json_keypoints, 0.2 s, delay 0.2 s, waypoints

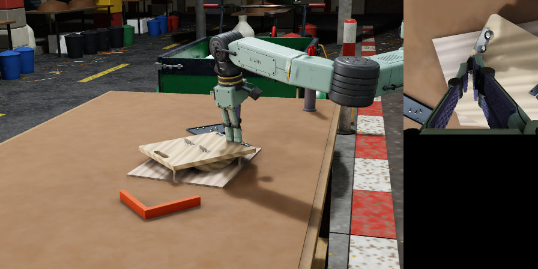R 699 106 62, -5 -15 -99, 29 95 -16, 6. Base. Camera 386 1511 483, 27 -92 -28, -96 -27 -2
{"arm": {"points": [704.8, 123.5, 180.4, 695.4, 93.3, 63.9, 702.8, 117.7, 59.9]}, "base": [0.0, 0.0, 0.000]}

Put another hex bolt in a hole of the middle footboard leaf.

{"arm": {"points": [703.3, 122.9, 184.3, 694.8, 95.6, 67.3, 700.7, 115.0, 64.1]}, "base": [0.0, -0.3, 0.000]}
